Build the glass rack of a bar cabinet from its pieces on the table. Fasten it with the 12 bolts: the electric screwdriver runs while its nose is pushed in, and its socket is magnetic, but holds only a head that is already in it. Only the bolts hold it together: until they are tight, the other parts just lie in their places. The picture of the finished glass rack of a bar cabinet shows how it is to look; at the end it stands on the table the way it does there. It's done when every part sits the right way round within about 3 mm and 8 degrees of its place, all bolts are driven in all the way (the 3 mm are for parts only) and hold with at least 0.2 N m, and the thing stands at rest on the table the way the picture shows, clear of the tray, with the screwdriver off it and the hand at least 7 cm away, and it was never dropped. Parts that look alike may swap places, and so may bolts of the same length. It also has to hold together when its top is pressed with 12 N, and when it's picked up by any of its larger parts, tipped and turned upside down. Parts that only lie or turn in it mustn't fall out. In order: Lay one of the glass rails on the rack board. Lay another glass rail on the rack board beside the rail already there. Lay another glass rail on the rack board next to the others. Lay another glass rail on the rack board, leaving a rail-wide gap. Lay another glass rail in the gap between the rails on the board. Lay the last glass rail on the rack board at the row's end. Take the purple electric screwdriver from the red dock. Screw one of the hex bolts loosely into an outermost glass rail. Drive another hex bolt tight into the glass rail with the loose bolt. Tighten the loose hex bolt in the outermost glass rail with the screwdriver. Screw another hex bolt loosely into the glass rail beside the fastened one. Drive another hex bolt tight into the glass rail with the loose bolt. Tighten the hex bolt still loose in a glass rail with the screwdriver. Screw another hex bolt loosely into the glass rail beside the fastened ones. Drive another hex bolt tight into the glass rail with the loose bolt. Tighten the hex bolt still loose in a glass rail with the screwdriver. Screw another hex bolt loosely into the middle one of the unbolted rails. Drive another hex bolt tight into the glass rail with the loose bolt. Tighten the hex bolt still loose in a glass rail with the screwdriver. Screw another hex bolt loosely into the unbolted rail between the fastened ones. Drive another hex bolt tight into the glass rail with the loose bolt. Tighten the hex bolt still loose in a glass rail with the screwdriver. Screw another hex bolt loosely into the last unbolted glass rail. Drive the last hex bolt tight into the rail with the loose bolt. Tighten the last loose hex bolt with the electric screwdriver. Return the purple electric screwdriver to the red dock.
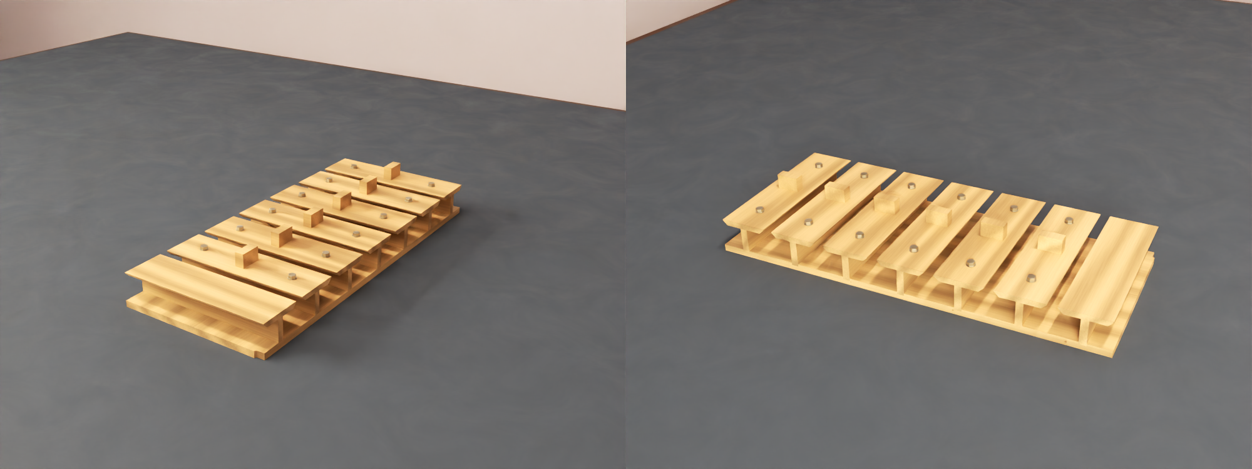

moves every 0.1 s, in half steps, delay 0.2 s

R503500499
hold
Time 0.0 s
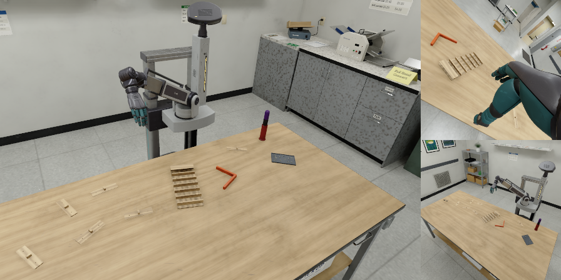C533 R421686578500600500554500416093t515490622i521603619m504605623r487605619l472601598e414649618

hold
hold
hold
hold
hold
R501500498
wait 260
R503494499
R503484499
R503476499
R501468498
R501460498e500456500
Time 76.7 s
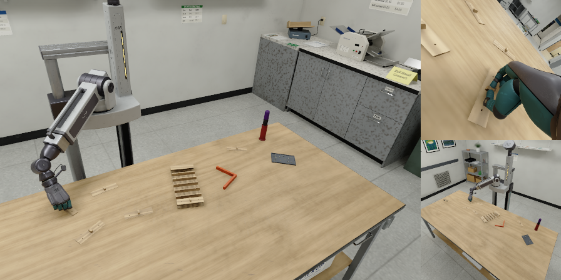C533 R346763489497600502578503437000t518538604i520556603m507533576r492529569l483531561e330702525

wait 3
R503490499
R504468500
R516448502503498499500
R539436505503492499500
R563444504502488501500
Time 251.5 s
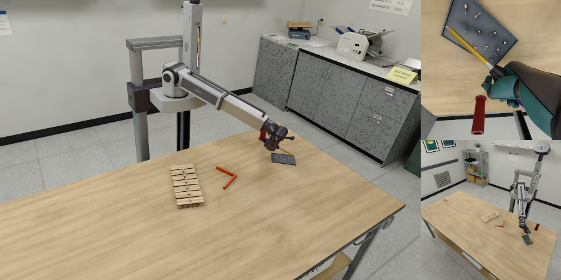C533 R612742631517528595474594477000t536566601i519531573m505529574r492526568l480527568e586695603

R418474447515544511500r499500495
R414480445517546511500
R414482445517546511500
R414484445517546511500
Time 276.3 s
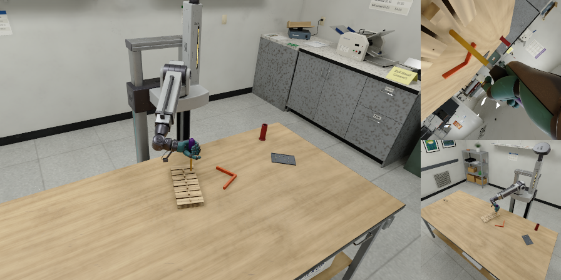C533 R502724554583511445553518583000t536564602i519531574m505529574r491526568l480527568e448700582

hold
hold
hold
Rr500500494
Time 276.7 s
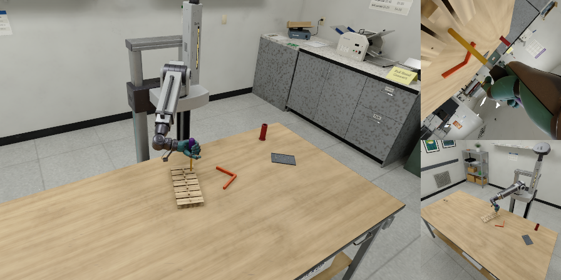C533 R502723554583511445553518583000t536564602i519531574m505529574r491526568l480527568e448700582

hold
hold
Ri502499494
hold
Rr501501495
Ri501499494
hold
hold
Rr500501495
hold
hold
Ri500499494
Rr499501495
hold
hold
hold
hold
Rl502500485
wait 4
Ri501500494
hold
hold
Rr500501495
hold
hold
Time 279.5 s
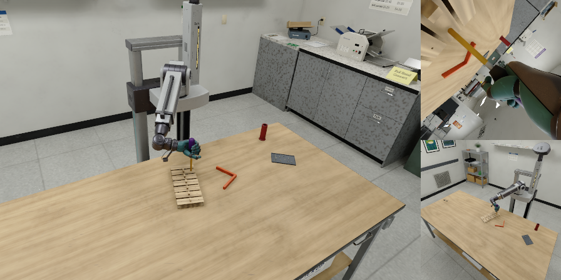C533 R502723554583511445553518583000t536564602i519532573m505529574r492526568l480527568e448700582

hold
Ri501499494
hold
Rr501501494
Rl503501485
hold
hold
hold
Rr500501494
hold
Rr499501494
Rl502500485
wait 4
R500502500498500499500
R497500507493500497500
R491496516487500495500
R486494522481498488500
R480494527477498482500
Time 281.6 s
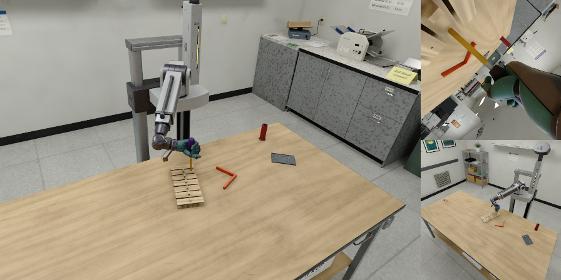C533 R501722556583506444554521582000t536564602i519532574m505529574r491526568l480527568e447700584

R478496528475498481500
R479498530475498483500
R480500528475498483500
R483502525478496485500
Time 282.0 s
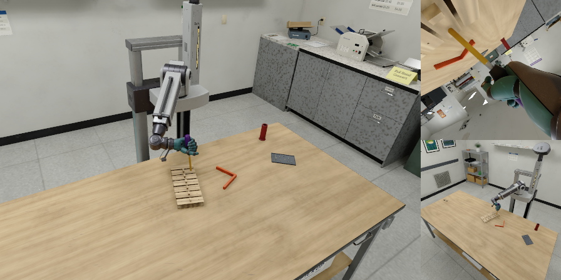C533 R496720562583484446556529578000t536564602i519532573m505529574r491526568l480527568e443705591

R486502518485498489500
R492500510490498494500
R496498505495498496500
R500494500
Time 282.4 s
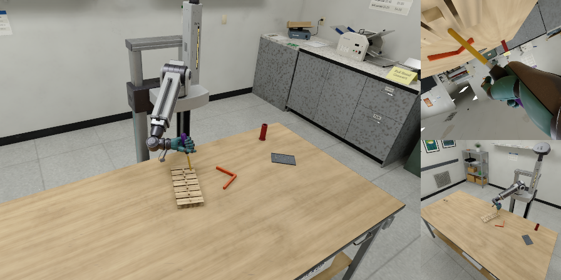C533 R493720567582470451557533575000t536564602i519532573m505529574r492526568l480527568e440710594

R501486498500500500500r500501495
R501482498
Ri500498494
hold
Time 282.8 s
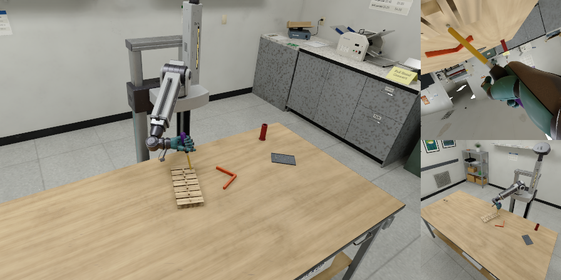C533 R493717568581468451558533575000t536564602i519532573m505529574r492526568l480527568e440708594

hold
hold
Ri501499494
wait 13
Ri501500495
hold
hold
hold
hold
hold
hold
hold
hold
hold
Rr499501495
hold
hold
Ri501499495
hold
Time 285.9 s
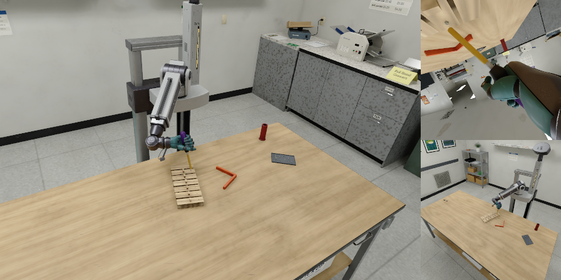C533 R493717568581468451558533575000t536564602i519531573m505529574r492526568l480527568e440708594

hold
hold
hold
hold
hold
Rr500501495
hold
hold
hold
Ri500498494
hold
hold
hold
Ri501499495r500501494
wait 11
R501498498
hold
hold
hold
hold
hold
Ri501500495
hold
hold
hold
hold
Ri501499495
hold
hold
hold
hold
hold
Rr499501495
hold
hold
hold
hold
hold
R504500500
R520496504497494503500
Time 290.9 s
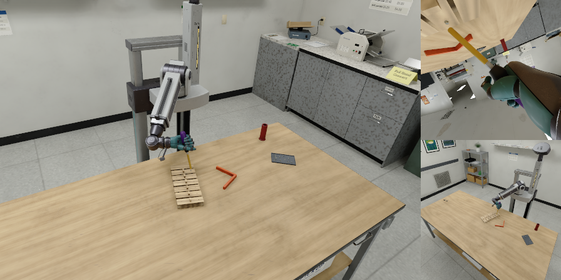C533 R493717568581468451558533575000t536564602i519532573m505529574r491526568l480527568e440708594

R540492512492488503500
R564496524490482504500
R581504536486476503500i500498495
R587508545484472502500
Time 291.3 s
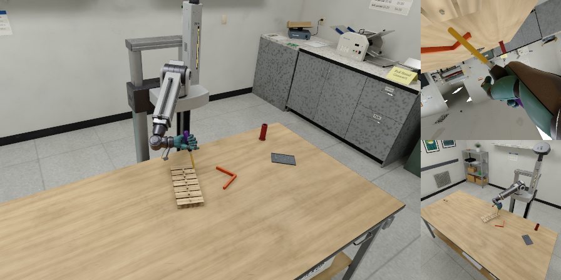C533 R501716571586467460551538577000t536564602i519532573m505529574r491526568l480527568e446707593

R585510550486472503500r500500494
R583508556486472503500
R582508558487470501500i501499495
R582508553485470500500
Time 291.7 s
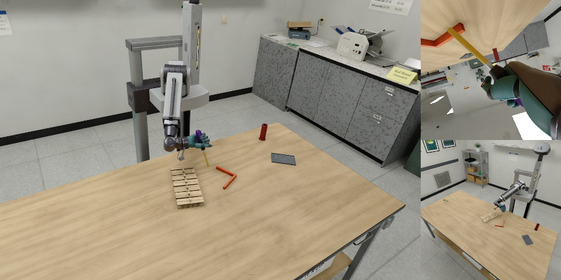C533 R520718583592464482534548581000t536564602i519531574m505529574r492526568l480527568e462707593

R586508549481468499500
R589508548480468496500
R589510548482468497500r500501495l502501486
R589510548480466496500
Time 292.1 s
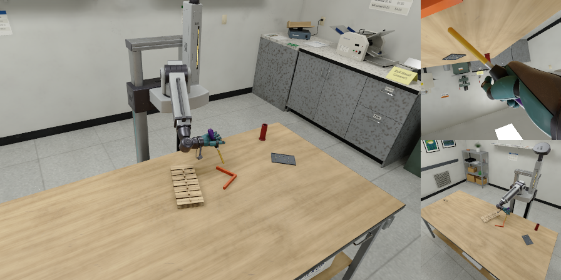C533 R539719596592461509517558579000t536564602i519531574m505529574r492526568l480527568e481708593

R589508548481466494500
R589506548482468492500
R591506546480468492500
R591506546480468490500
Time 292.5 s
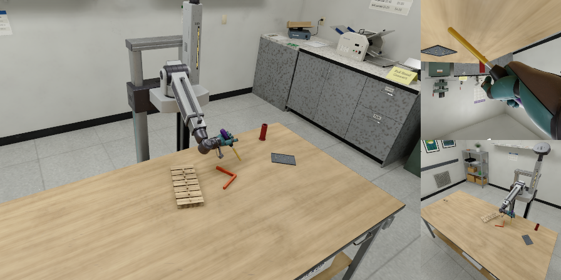C533 R558721608584459537502569573000t536564602i519531574m505529574r492526568l480528568e503709591

R589506548482470490500
R589508548483472489500
R589508546482472486500
R591508546482472486500
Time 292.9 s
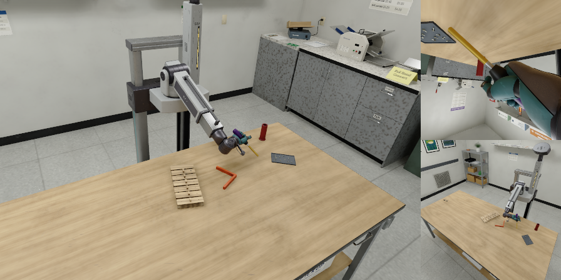C533 R578723620569459560493578562000t536564602i519531574m505529574r492526568l480528568e528710592

R589510548484472487500i501500495
R582520543486476488500l501500485
R570534535489480489500
R548550524492486492500
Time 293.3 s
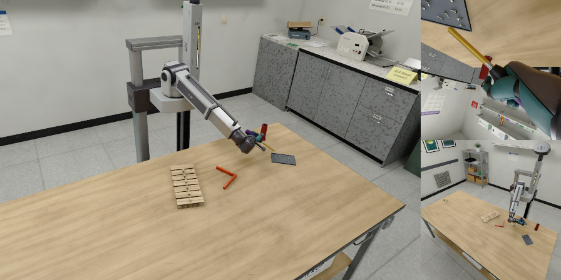C533 R596726631550461577490586550000t536564602i519532573m505529574r492526568l480528568e553711595

R529558514495492496500
R513552505496498498500l502500485
R504540500i501499495
R501520498
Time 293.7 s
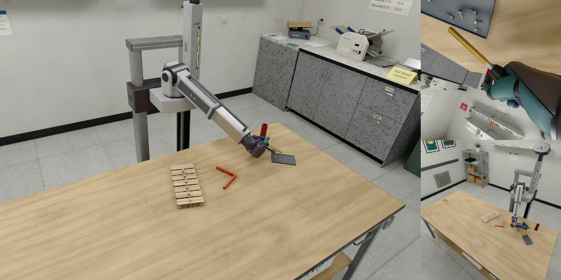C533 R604738636542461582491588547000t536564602i519532573m505529574r492526568l480528568e564722596

hold
hold
R498498499498500499500
hold
hold
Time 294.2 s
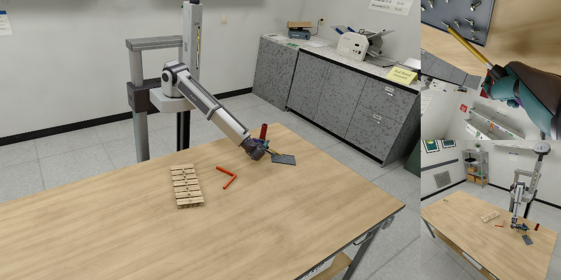C533 R604741636542462582491588546000t536564602i519532573m505529574r492526568l480528568e564724597

hold
Rl502500484
hold
hold
hold
Rl503501484
Rr499501494
Ri501498495
Rl502500484
hold
hold
hold
Rl502500485
Rr500501494
Ri501499495
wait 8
Rr500501495
hold
hold
hold
Ri500500495
hold
hold
hold
hold
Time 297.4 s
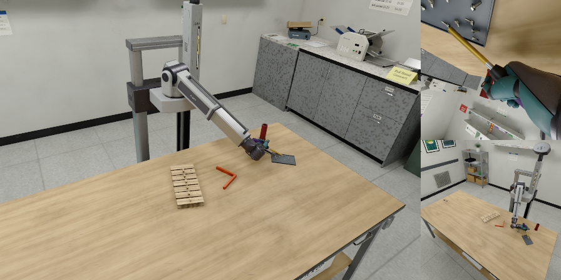C533 R604741636542462582491588546000t536564602i519532573m505529574r492526568l480527568e564724597

hold
Ri501499495
hold
hold
Rr500500494
Ri501499496
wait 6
R501490498499500502500
R504470495498502504500r500501495
R515456489502508512500
R537456479507516525500
R553464470511522535500
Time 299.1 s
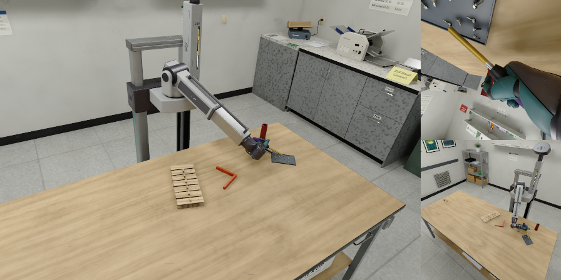C533 R605737635544463582490588546000t536564602i519532574m505529574r492526568l480527568e564718596

R559472468513526538500
R559478468514528538500
R561478469519528538500r499500495
R561478469519528538500
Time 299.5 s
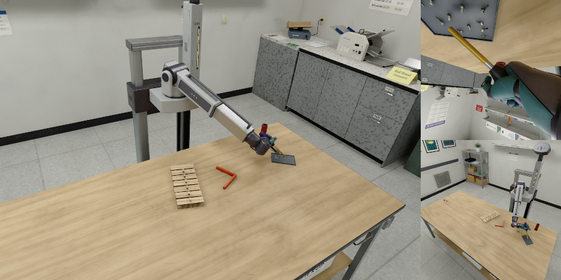C533 R617730629566471569476579556000t536564602i519532574m505529574r492526568l480527568e570711594

R561478467521528537500
R559478466524526536500
R561480467524526536500l503501484
R562478470525526534500
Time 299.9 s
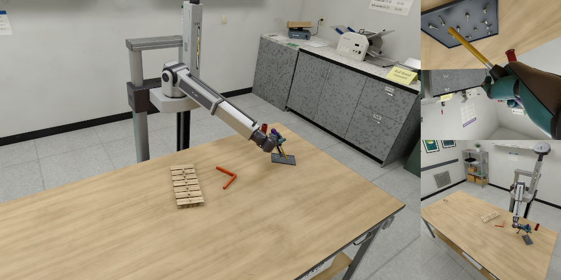C533 R632726621585483550469561573000t536564602i519532574m505529574r491526568l480527568e578707591

R561478469527526535500r500501495
R559484468527524533500
R555492471527522529500l502500484
R544506477523518523500i501498496
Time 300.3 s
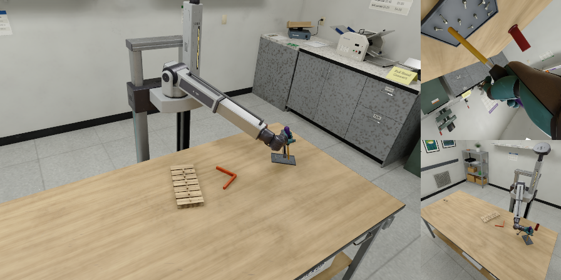C533 R646722614595500532471536588000t536564602i519532574m505529574r492526568l481528568e588702588

R523522486512512514500
R507526494
R499514497502502501500
Rl502500485
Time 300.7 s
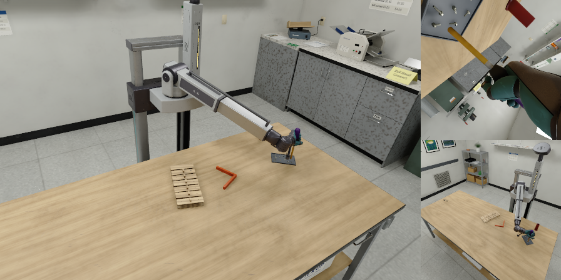C533 R654726610597510522477520595000t536564602i519531574m505529574r492526568l480527568e592705587

Ri501499495
R498498499499500502500
hold
hold
hold
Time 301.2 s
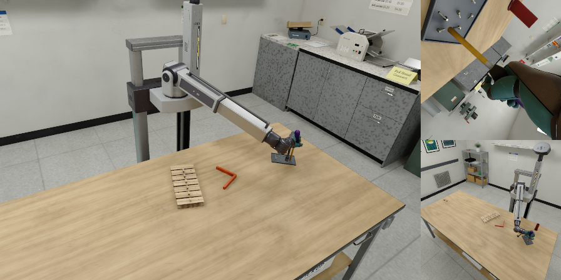C533 R654727610597510521477519595000t536564602i519531574m505529574r492526568l480527568e592706587

hold
hold
hold
Ri501500495
hold
hold
hold
hold
hold
hold
hold
Rr500501494
hold
hold
hold
Rl502501485
hold
Ri501499496
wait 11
Rr499500495
hold
hold
hold
hold
Rl502500485
hold
hold
hold
hold
Rr500501495
Ri500498495
hold
R498494499
R490480504495496496500
R476472510489492489500
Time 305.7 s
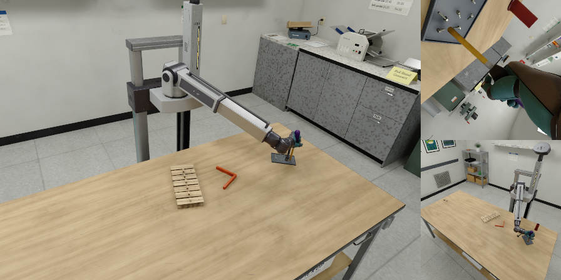C533 R654727610597510521477520595000t536564602i519531573m505529574r492526568l480527568e592706587

R457484519482486480500
R444502526475480472500
R438510530473476467500i501499496
R436512534473476465500
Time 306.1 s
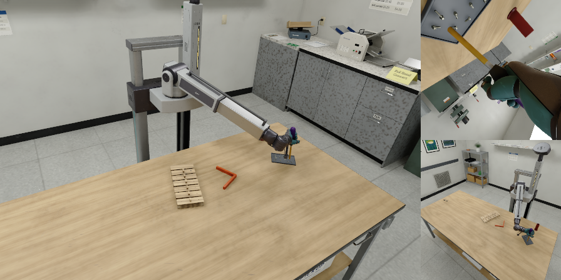C533 R646723614595498531472536589000t536564602i519531573m505529574r492526568l480527568e585704589

R435514536474476463500
R436512534474474463500r500501494
R437512532477474462500
R437512532479474463500i501500495
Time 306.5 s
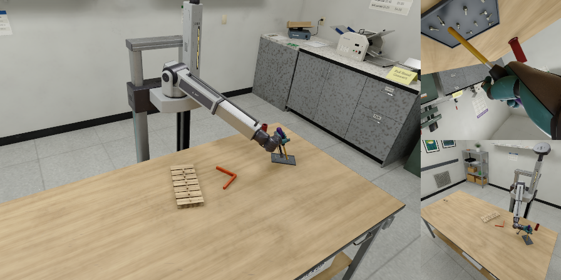C533 R631726623585480549471561574000t536564602i519531574m505529574r492526568l480527568e576708593

R435510532481474462500
R435510532482474460500
R436514534483474458500
R441520532486474462500i501499496
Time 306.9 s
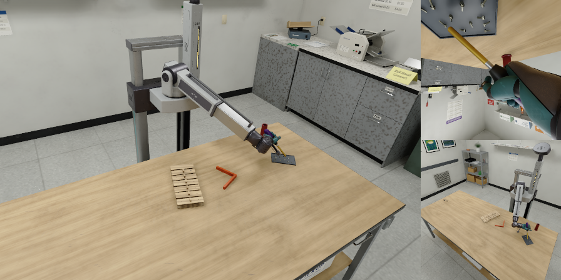C533 R616728631565466567480578559000t536564602i519532573m505529574r492526568l480527568e567713596

R453536526489480469500
R468546519494486478500
R484542508496492490500
R496532500
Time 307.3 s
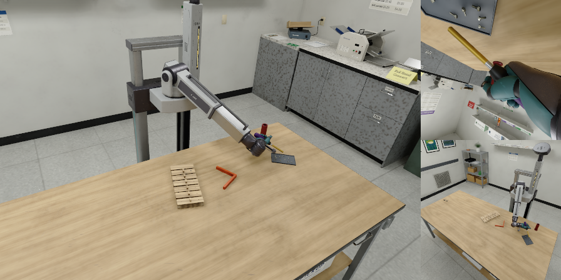C533 R605735637545457578493586551000t536564602i519532573m505529574r492526568l480527568e563721598

R498516499
hold
hold
hold
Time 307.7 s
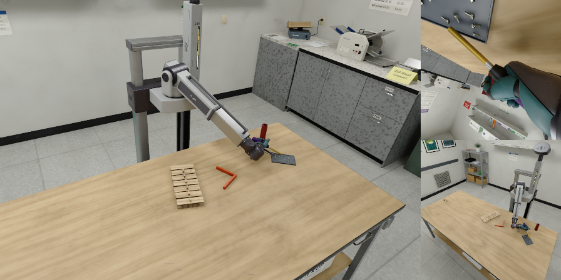C533 R604739637544458579493586550000t536564602i519532573m505529574r492526568l480527568e563725598

hold
hold
hold
hold
hold
hold
hold
hold
hold
Rl502501486
hold
Rr500500495
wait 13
Rl502500485
hold
hold
Rr499501495
hold
hold
hold
hold
hold
Rr500501494
hold
hold
hold
hold
hold
hold
hold
hold
Ri501498496
hold
Rr500500495
Ri501499496
hold
hold
hold
hold
hold
hold
hold
hold
hold
Ri501500496
hold
hold
hold
hold
hold
hold
Rr500501494
hold
hold
hold
hold
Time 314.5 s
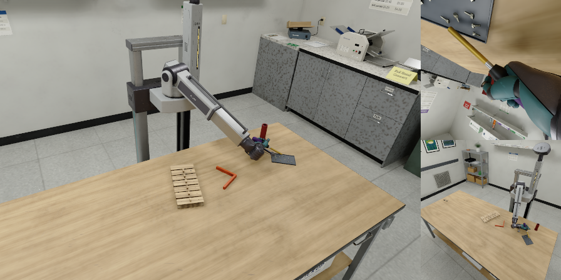C533 R604739637544458579493586550000t536564602i519532574m505529574r492526568l480528568e563725598

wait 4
R499498497499500497500
R502494490494502489500i500499496
R507490483486504481500
R510494476479506472500
R511500468472508463500
R511502463469508459500i501499496
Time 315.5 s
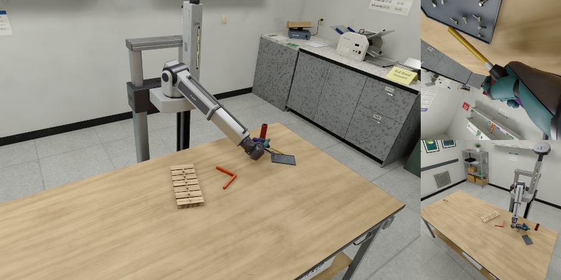C533 R606738635541459581503590544000t536564602i519532573m505529574r492526568l480528568e562723597

R513502464467508460500
R514500467464506461500
R512500466461504462500
R513500464461504462500
